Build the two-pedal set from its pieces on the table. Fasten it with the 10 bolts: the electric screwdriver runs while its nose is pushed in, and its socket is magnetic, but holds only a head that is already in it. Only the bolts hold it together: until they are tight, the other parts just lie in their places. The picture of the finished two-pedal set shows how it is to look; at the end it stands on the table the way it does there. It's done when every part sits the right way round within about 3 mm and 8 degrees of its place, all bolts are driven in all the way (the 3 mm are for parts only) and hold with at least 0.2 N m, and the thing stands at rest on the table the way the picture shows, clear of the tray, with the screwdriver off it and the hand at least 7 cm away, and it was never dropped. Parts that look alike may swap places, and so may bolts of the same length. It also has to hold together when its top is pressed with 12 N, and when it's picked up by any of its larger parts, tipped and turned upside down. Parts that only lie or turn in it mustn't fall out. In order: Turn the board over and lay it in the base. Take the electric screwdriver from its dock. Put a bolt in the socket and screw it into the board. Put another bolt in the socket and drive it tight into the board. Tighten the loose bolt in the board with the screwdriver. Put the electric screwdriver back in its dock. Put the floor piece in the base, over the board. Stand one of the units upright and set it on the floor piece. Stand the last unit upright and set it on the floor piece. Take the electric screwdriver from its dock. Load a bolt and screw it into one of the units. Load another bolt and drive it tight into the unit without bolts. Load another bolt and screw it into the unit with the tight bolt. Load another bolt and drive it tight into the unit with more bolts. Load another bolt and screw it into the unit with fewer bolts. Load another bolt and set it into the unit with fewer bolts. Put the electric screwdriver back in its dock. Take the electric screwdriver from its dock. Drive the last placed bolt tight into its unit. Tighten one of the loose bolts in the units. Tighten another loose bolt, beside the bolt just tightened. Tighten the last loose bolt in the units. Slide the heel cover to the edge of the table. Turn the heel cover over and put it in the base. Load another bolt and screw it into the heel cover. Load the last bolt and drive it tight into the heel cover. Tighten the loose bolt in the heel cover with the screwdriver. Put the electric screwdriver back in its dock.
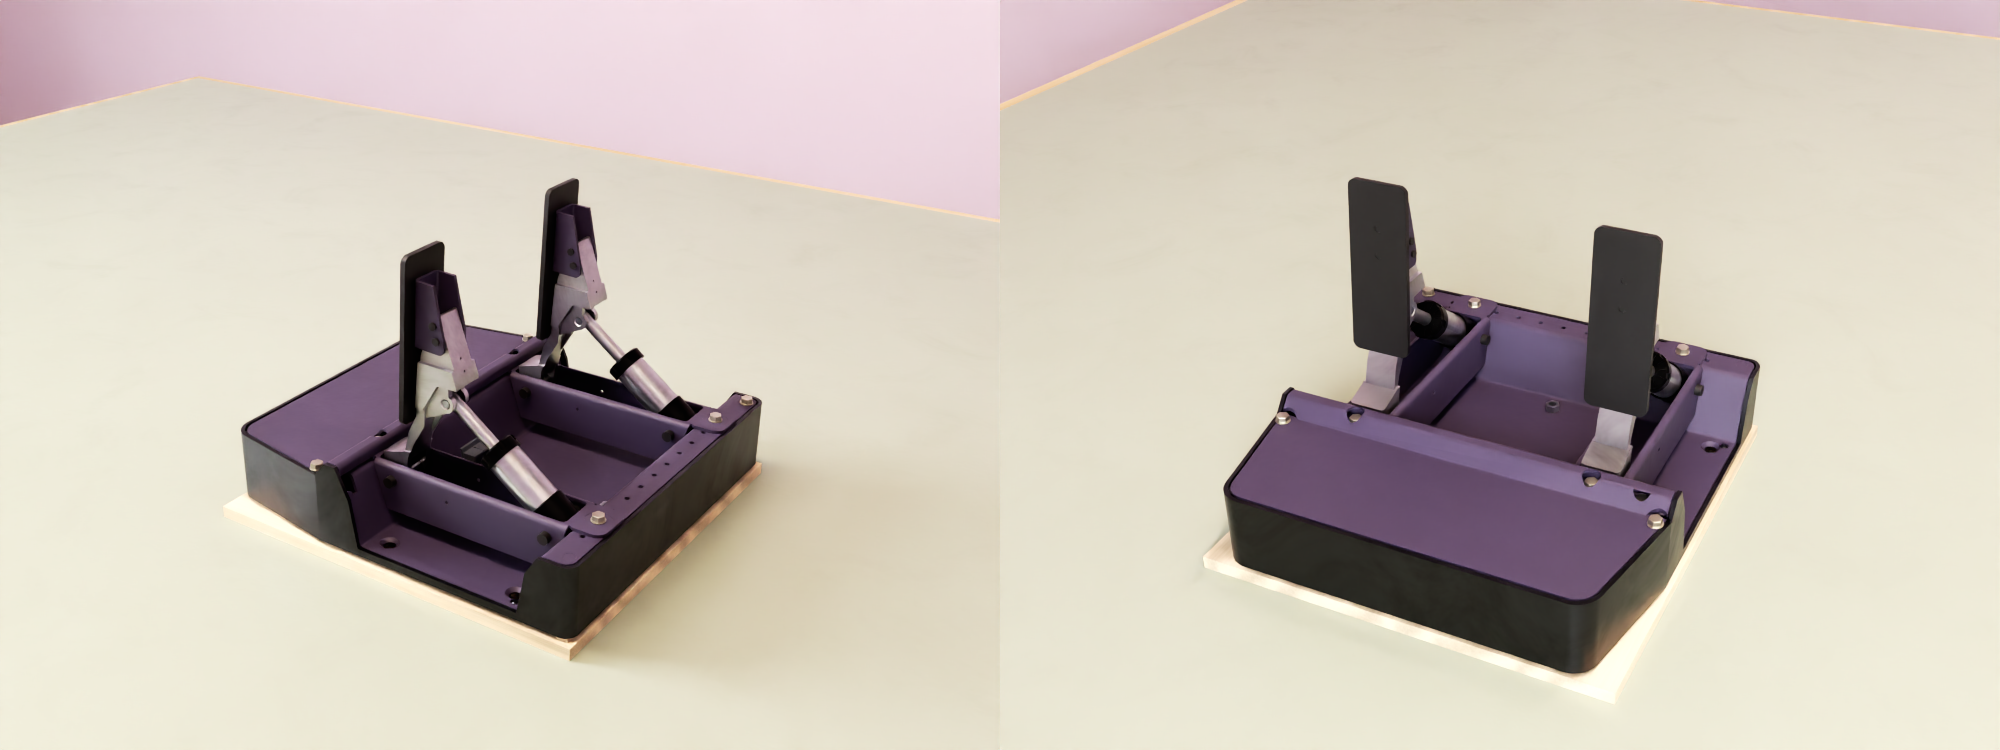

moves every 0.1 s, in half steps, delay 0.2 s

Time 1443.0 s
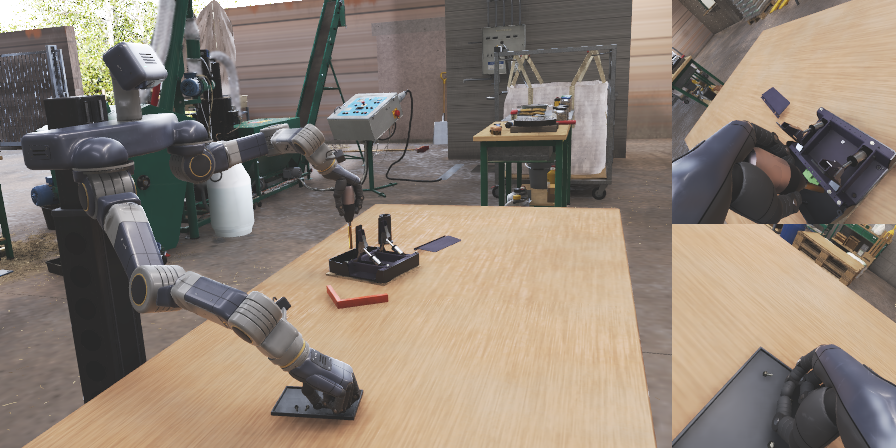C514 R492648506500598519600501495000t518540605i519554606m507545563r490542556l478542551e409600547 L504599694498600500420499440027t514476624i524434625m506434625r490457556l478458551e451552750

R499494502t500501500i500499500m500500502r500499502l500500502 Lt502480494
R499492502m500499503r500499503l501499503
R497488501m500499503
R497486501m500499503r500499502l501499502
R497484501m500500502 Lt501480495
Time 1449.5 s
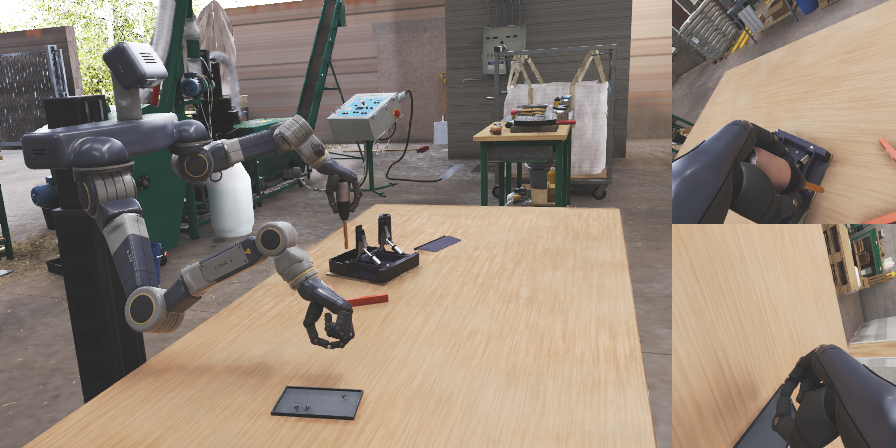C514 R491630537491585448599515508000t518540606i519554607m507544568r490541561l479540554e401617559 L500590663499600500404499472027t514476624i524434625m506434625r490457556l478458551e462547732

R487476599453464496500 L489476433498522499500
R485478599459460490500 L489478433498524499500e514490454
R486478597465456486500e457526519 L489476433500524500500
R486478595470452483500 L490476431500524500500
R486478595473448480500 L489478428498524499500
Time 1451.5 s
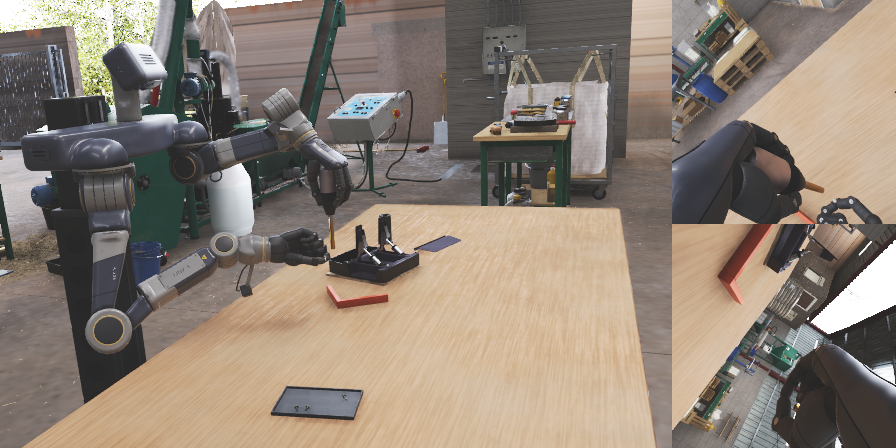C514 R490607604587510452548499588000t518540606i519553607m507544568r490541561l479540554e374628566 L493573604500600501408499540027t514476624i524434625m506434625r490457556l478458551e467541691

hold
hold
hold
hold
hold
hold
hold
Rt500502499
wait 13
L495496502
L486500504500510500500e501498509
L477502505500520500500
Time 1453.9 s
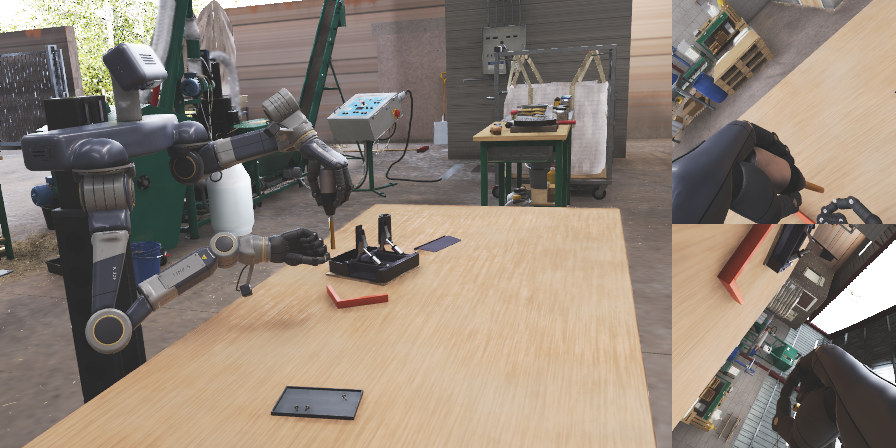C514 R490607604587510452548499588000t518540606i519553607m507544568r490541561l479540554e374628566 L493573604500600501408499539027t514476624i524434625m506434625r490457556l478458551e467542691

L475504506500524500500
L475504504500524500500
L484502503500514500500
hold
hold
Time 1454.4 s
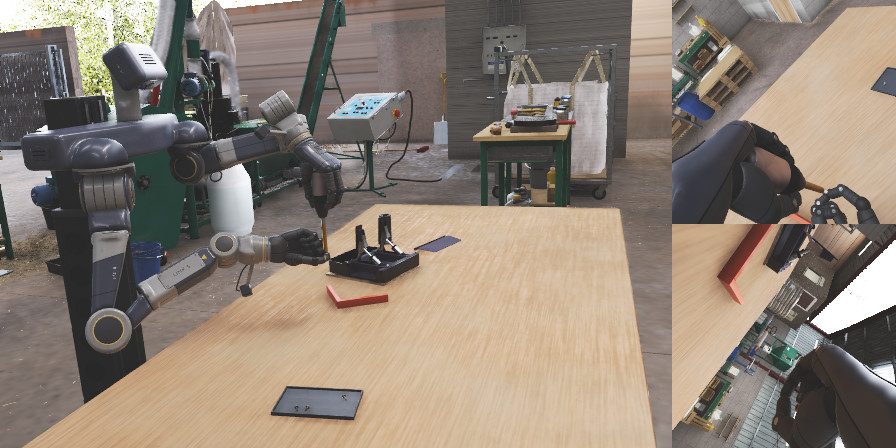C514 R490607604587510452548499588000t518540606i519553607m507544568r490541561l479540554e373628566 L488574605500600501416499554027t514476624i524434625m506434625r490457556l478458551e468543695

L497496501
R497498501
hold
Ri500499500
hold
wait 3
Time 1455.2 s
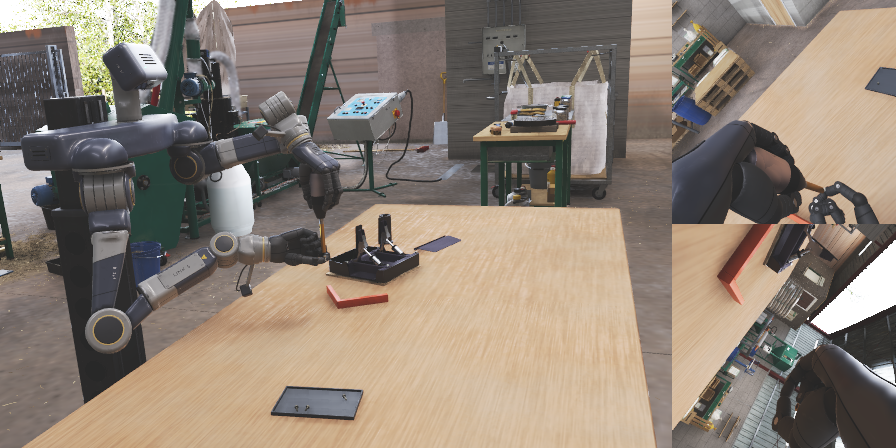C514 R490607604587510452548499588000t518541606i519554607m507544568r490541561l479540554e374628566 L488575605500600501417499555027t514476624i524434625m506434625r490457556l478458551e468543695

Ri500498499
hold
hold
hold
hold
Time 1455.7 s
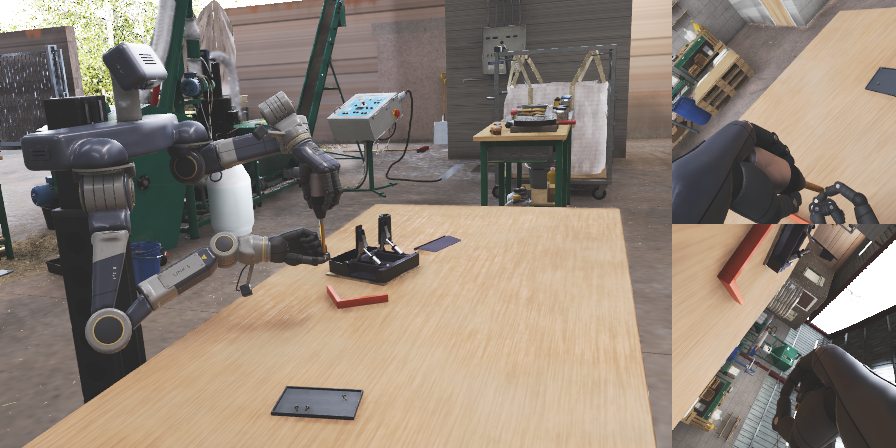C514 R490607604587510452548499588000t518541606i519554608m507544568r490541561l479540554e374628566 L488575605500600501417499555027t514476624i524434625m506434625r490457556l478458551e468543695

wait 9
L498500499500502500500
L500504500
L502504501
L502502501
L500500500
L497500501
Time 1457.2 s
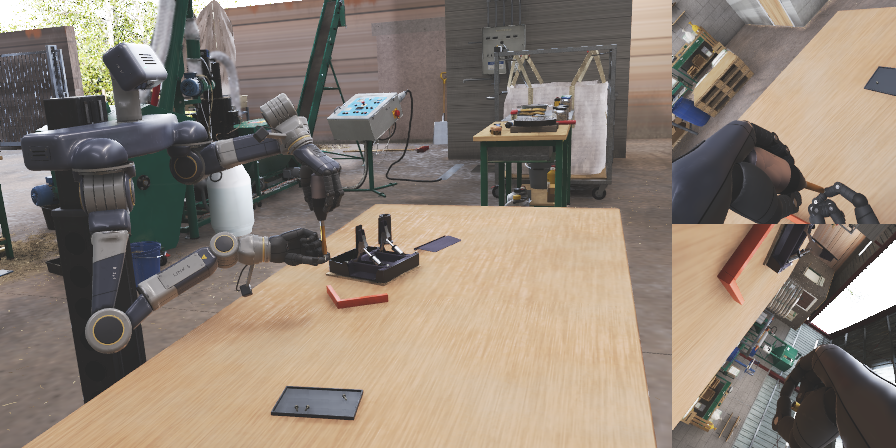C514 R491607604587510452548499588000t518541606i519554608m507544568r490541561l479540554e374628566 L488576604500600501417499556027t514476624i524434625m506434625r490457556l478458551e469544695

L497500501
L499502502
hold
L499500504
L497498503500492500500
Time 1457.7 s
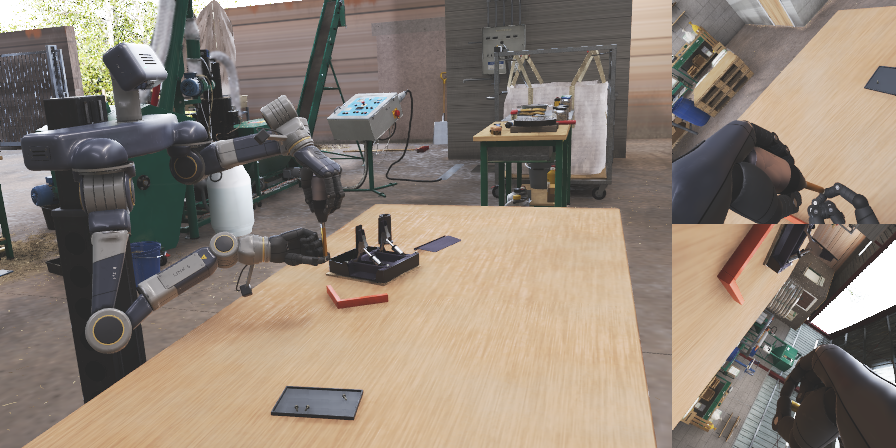C514 R490607604587510452548499588000t518541606i519554608m507544568r490541561l479540554e374628566 L489577604500600501417499556027t514476624i524434625m506434625r490457556l478458551e469545695

L497498503500484500500
L497498503500482500500e497488490
L497498503500488500500
L497498503500506500500
L496498501500526500500
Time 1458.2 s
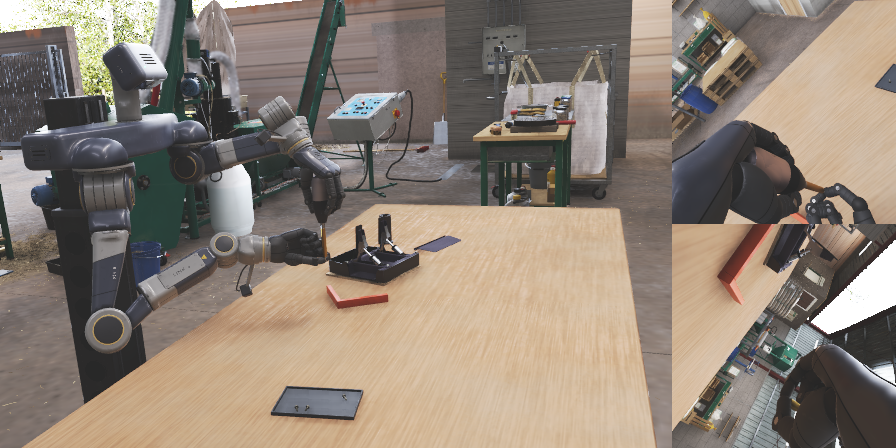C514 R490607604587510452548499588000t518541606i519554608m507544568r490541561l479540554e373628566 L488577604499600501412499547027t514476624i524434625m506434625r490457556l478458551e468543694

L497498501500536500500
L496498501498536499500
L496498501498530499500
L497498503500520500500e501506511
L497498503500498500500
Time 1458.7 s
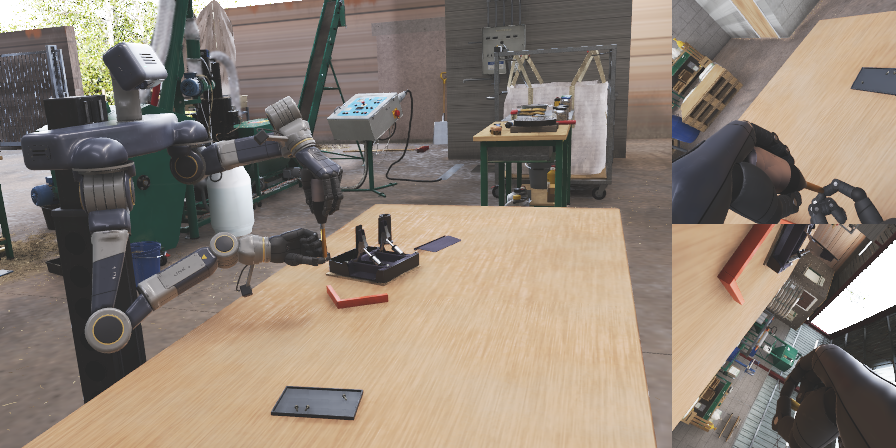C514 R491607604587510452548499588000t518541606i519554608m507544568r490541561l479540554e373628566 L488578604500600501426499568027t514476624i524434625m506434625r490457556l478458551e469547697

L499498504500478500500
L499498504500468500500
L499498504500464500500
L499498502500462500500e494480475
L500498500500464500500
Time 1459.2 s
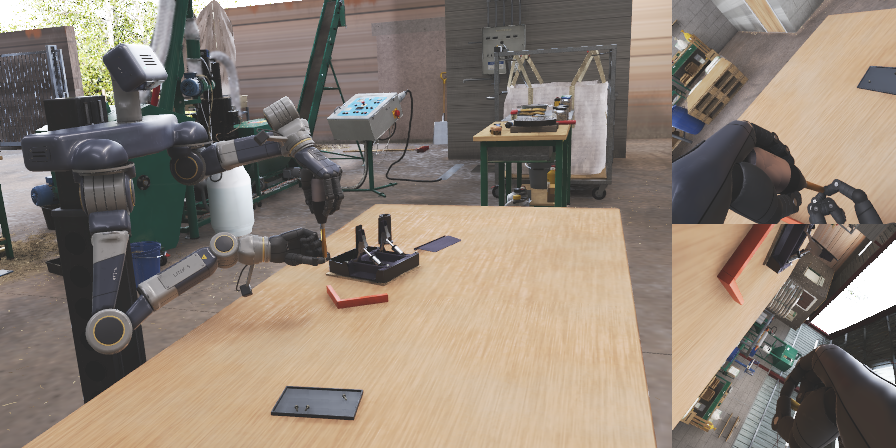C514 R490607604587510452548499588000t518541606i519554608m507544568r490541561l479540554e374629566 L488578605499600501417499555027t514476624i524434625m506434625r490457556l478458551e469545696

L499498497500474500500
hold
Rt500501500 L497498501501510498500
L497498501501528498500
L495498502500538500500
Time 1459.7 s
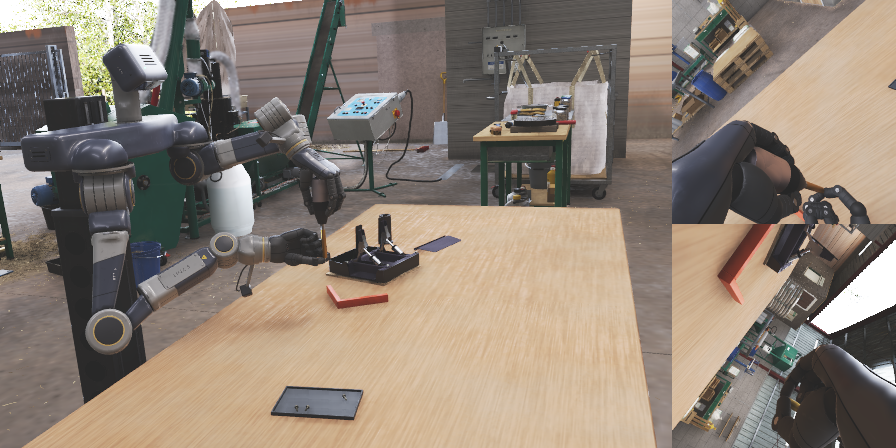C514 R490607603587510452548499588000t518541606i519554608m507544568r490541561l479540554e374629566 L488578604499600501408499540027t514476624i524434625m506434625r490457556l478458551e468543692

L495498502500538500500e506514525
Ri501497498 L497498503500530500500
L497498501500518500500
L497498501500498500500
L499496502500482500500
